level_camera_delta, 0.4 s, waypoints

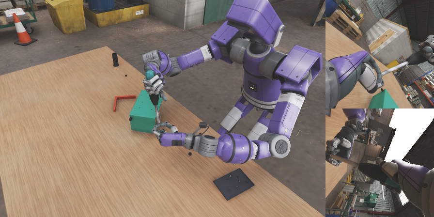R -70 468 629, -55 22 -81, 76 -27 -59, 0, tips 64 97 78, 21 40 88, 5 33 79, -11 26 64. L -22 628 635, -52 5 85, 85 0 52, 0, tips 18 -39 106, 19 -51 108, 7 -45 63, -10 -43 56. Base. Camera 845, 0 65 76, 100 0 0

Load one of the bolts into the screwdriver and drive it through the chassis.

R500498501500500500500t500499501i500499492m500501491r500503494 L500500500500500500500t501496499i501505497m500500500r500500500 B500500500
